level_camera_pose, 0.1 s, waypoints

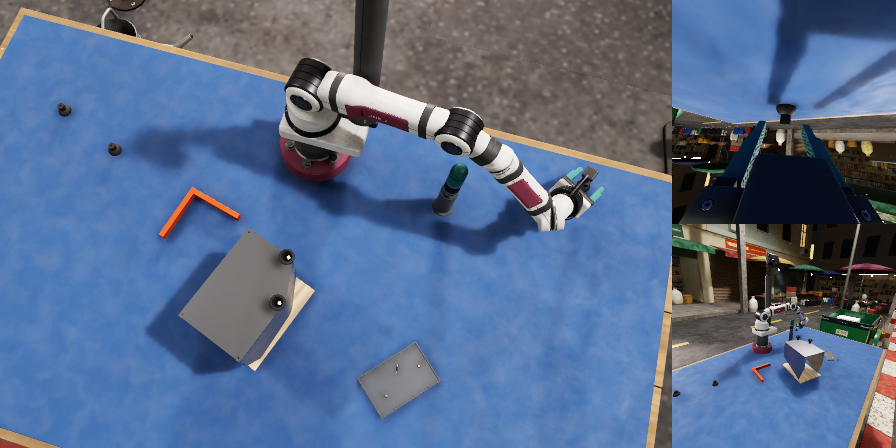R 559 1269 500, 61 59 53, -66 0 75, 52. Camera 1307, -1 95 30, 100 1 0
R640817375561559553434500575052

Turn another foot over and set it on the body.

R639821375561559553434500575052
